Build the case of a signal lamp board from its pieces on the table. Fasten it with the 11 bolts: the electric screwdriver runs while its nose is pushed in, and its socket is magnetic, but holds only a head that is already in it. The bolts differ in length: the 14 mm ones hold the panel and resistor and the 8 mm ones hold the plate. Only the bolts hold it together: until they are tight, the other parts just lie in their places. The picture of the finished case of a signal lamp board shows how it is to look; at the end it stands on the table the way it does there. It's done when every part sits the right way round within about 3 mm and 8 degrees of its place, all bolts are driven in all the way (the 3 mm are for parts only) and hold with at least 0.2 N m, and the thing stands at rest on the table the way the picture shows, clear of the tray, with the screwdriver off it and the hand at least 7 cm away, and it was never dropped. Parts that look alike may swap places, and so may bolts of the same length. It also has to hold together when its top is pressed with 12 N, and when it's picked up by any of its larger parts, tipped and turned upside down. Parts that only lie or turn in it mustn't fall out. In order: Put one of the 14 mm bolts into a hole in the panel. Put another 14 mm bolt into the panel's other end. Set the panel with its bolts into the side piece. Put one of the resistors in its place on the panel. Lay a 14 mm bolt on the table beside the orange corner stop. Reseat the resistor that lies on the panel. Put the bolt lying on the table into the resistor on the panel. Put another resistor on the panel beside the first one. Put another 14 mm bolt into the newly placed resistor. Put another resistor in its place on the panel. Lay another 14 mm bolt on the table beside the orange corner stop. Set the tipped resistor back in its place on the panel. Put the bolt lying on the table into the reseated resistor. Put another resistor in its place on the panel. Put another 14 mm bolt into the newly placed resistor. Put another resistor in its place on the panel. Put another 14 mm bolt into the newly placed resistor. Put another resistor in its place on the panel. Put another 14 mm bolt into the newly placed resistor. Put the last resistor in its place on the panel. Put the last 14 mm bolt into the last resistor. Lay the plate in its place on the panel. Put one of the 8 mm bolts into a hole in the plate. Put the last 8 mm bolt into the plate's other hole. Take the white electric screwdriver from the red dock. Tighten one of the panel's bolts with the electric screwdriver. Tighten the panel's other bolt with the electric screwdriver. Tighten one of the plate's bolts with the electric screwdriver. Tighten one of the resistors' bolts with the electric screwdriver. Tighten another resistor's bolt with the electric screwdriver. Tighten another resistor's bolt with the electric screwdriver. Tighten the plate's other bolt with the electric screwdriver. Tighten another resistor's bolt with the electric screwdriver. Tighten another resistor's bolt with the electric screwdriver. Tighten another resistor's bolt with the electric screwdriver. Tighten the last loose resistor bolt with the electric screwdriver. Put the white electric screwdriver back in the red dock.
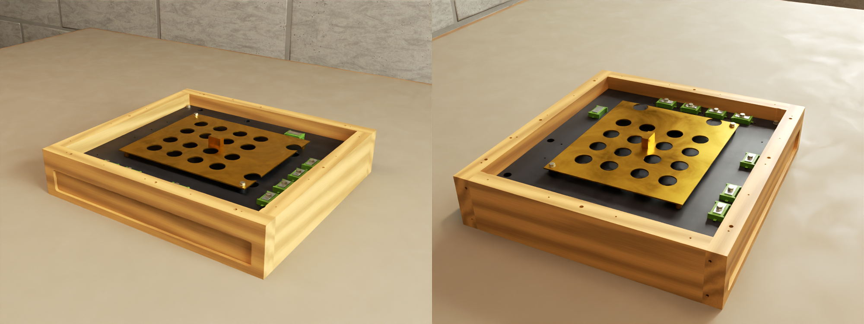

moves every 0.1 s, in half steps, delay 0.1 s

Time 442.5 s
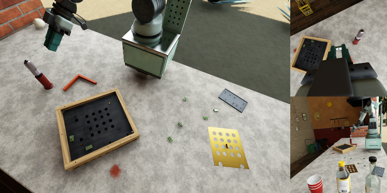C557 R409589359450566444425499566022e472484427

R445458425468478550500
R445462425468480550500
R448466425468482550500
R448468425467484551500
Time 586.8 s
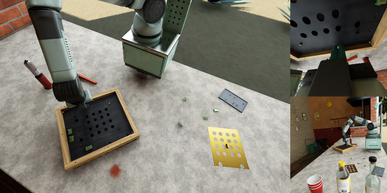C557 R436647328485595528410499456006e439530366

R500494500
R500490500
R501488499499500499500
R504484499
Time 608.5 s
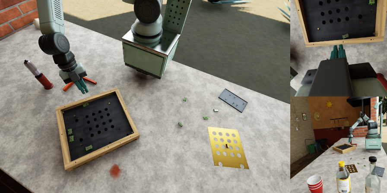C557 R437636339521595480414509450006e426529414

R498520451537506533500
R499526460529504528500
R502524474517502520500
R501520490
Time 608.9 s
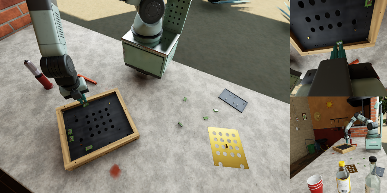C557 R437640328498600507411501455006e435523381

R500514497503500503500
hold
hold
hold
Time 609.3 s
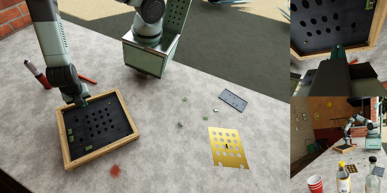C557 R437643327494599511410499455006e437525376

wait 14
R500502500
R500504500
R500508500
R499510501
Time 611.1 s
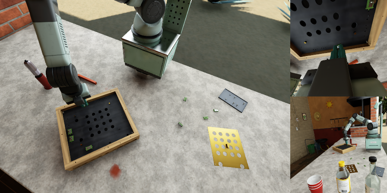C557 R437643327494599511410499455006e436525376

R499510501
R500508500
R500506500
R500506500
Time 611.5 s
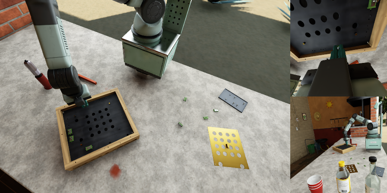C557 R437645327494599511410499455006e436527375

R500508500
R500506500
R500504500
hold
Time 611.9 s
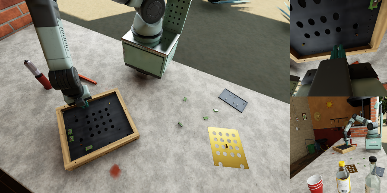C557 R437646327494599511410499455006e436527375

R499504501
R500504503
R499504504
hold
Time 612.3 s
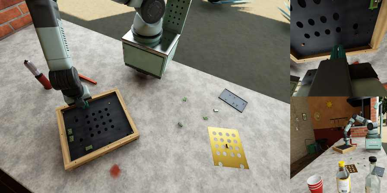C557 R437647327494599511410499455006e436527375

R497506506
R499506504509500503500
R499506504516500507500
R500508503521500510500
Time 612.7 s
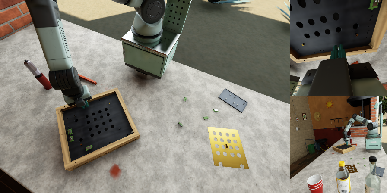C557 R437647327493599512411499455006e436528374

R500510503524500512500e518524453
R500510503521500512500
R500510503516500507500
R500510503509500503500
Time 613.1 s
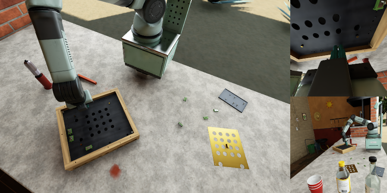C557 R437647327485595528411499455006e440531364

hold
R499512504
R499512504500500500500
R499500501
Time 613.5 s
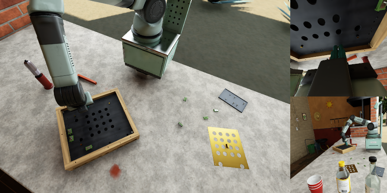C557 R437647327483593532411499455006e441532362

hold
hold
hold
hold
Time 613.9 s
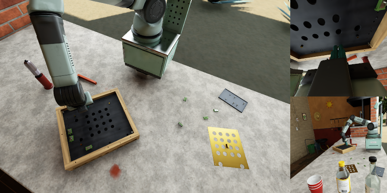C557 R437647327484593532411499455006e441532362

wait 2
R500500503
R500498503
R500496503
R499492501499500499500
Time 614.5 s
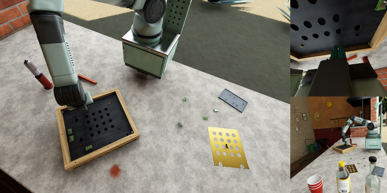C557 R437647327484593531411499455006e441531362

R499492501493500496500
R500490500483500492500
R500488500477500489500
R500486500476500488500
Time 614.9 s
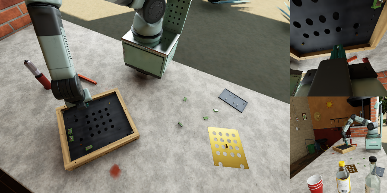C557 R437645327487596523411499455006e440529366

R501490499480500489500
R500494500487502493500
hold
R500498500499500499500
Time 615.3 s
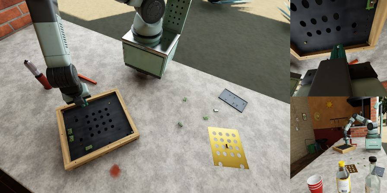C557 R437643327494599511410499456006e437525375

hold
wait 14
R500502500
R500506500
R499508501
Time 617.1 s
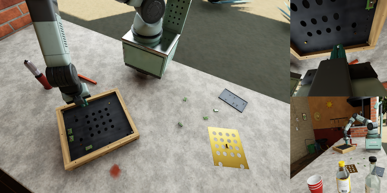C557 R437643327494599511410500456006e437525376

R499508501
R500508500
R500508500
R500508500
